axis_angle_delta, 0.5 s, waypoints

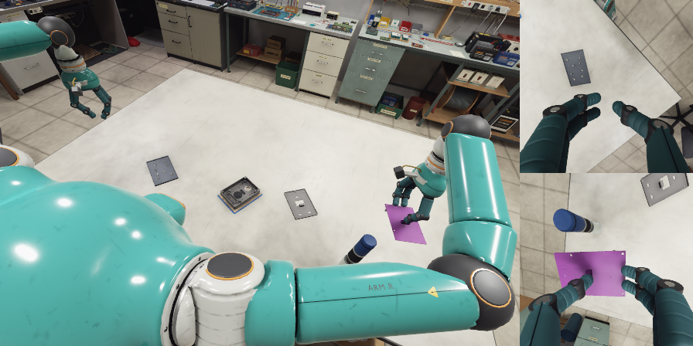R 435 -543 1042, -12 -4 -99, 96 27 -12, 39, tips 0 -27 145, 12 29 147, -12 29 146. L 380 421 1052, 0 0 -100, -64 77 0, 16, tips 0 17 145, 12 -16 147, -12 -16 147. Base. Camera -33 -282 1530, 64 20 -74, 38 -92 8

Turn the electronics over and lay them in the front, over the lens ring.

right position: 0.0 -0.1 -0.1; rotation: 0.88 0.31 0.35 0.1; gripper: 2.4; thumb: 0.0 0.5 -0.1; index: 0.0 -0.4 -0.1; middle: 0.0 -0.4 -0.1
left position: 0.0 -0.1 0.0; rotation: 0.97 0.26 0.01 0.1; gripper: 1.6; thumb: 0.0 0.0 0.0; index: 0.0 0.0 0.0; middle: 0.0 0.0 0.0
base: 0.0 2.5 0.0
